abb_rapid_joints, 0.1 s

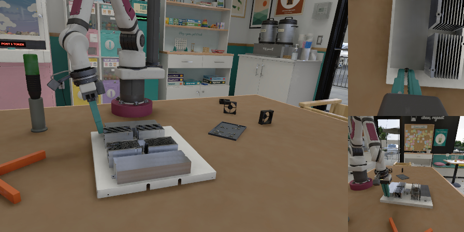R joints 42 35 120 12 39 -156, 271 -174 42, 6 22 -97, 99 -9 4, 6. Camera 949 -277 298, -85 43 -30, 43 90 5
MoveAbsJ [41.7,34.8,119.8,12.1,39.0,-155.9], vmax, fine, tool0;
g_MoveTo 6.0;

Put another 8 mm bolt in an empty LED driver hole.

MoveAbsJ [41.5,35.2,119.8,12.6,38.5,-156.0], vmax, fine, tool0;
g_MoveTo 0.0;
